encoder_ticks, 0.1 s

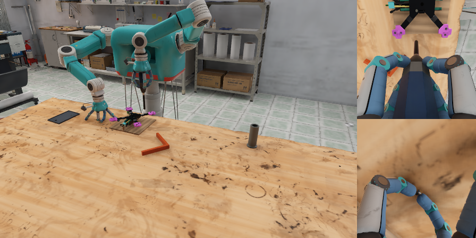R joints 75 31 -91 89 -100 66 60, 435 -85 -1, -1 4 -100, -96 -27 0, 7, tips 0 -10 111, 96 0 108, 0 10 111, -93 0 111. L joints 118 57 -110 111 -65 66 -73, 418 182 240, 0 0 -100, -74 -67 0, 27, tips 0 20 122, 20 0 122, 0 -20 122, -20 0 122. Torso joints 426. Base. Camera 1450 790 635, -83 -34 -44, -38 93 0
2904,2396,1013,3061,905,2801,2729,7,0,-10,111,96,0,108,0,10,111,-93,0,111,3387,2696,801,3314,1311,2796,1222,27,0,20,122,20,0,122,0,-20,122,-20,0,122,426,0,0,2048

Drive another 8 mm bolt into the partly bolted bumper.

2903,2392,1011,3057,903,2801,2730,8,0,-11,112,96,0,108,0,11,111,-98,0,107,3387,2696,802,3313,1312,2797,1221,12,0,-5,106,-15,-3,96,0,17,94,15,-3,95,426,0,0,2048
